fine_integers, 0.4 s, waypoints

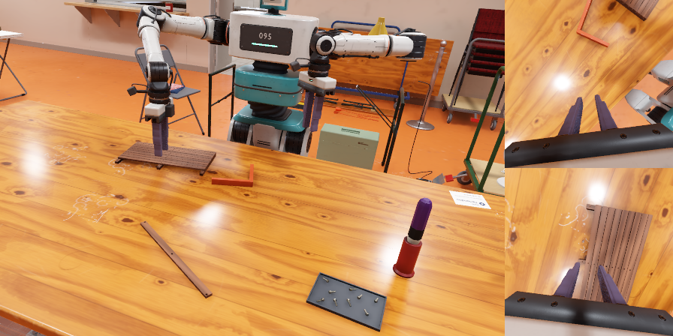R 550 -208 63, 0 0 -100, -98 -19 0, 44. L 375 250 178, 0 0 -100, -64 -77 1, 30. Base. Camera 1522 430 570, -85 -27 -44, -34 94 7
54954,-20790,6287,24264,-19925,20,4394,37483,24972,17769,29475,-10727,-29,2984,0,0,0

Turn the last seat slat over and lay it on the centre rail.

51460,-21599,9430,27958,-14353,72,4394,37467,24968,17781,29478,-10729,-20,2984,0,0,-3
